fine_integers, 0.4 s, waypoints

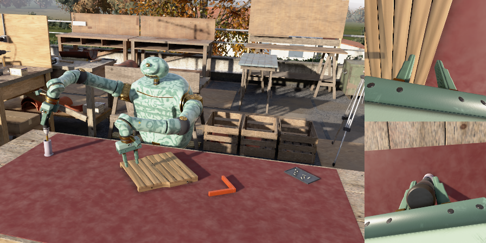R 674 -377 196, 16 -34 -93, -91 -42 0, 32. L 644 171 84, -12 8 -99, 82 -55 -14, 43. Base. Camera 1847 1083 826, -83 -45 -33, -48 88 3
67412,-37733,19558,24464,-15595,4698,3187,64413,17053,8363,-26581,-14238,1004,4287,0,0,0

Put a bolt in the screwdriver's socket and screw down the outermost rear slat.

65060,-36405,24996,24457,-15597,4728,0,64420,17130,8349,-26581,-14244,1003,4287,0,-5,-5
